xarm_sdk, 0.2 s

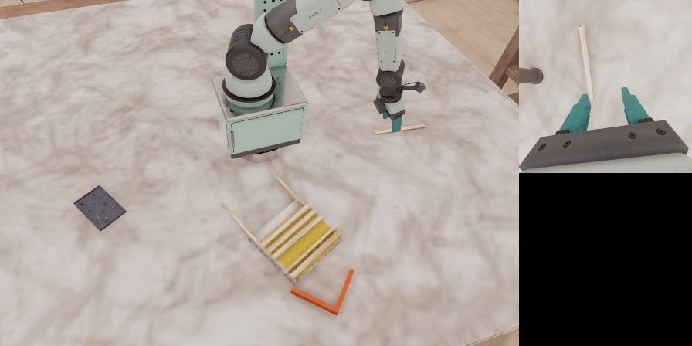R 135 431 104, 2 30 -95, 100 -5 0, 57. Camera 901 -280 1010, -59 19 -78, 30 95 0
arm.set_servo_cartesian([135.3, 431.2, 104.5, 179.9, -17.4, 87.1])
arm.set_gripper_position(511)

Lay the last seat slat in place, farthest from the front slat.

arm.set_servo_cartesian([108.6, 470.1, 106.6, 179.9, -19.9, 84.3])
arm.set_gripper_position(538)
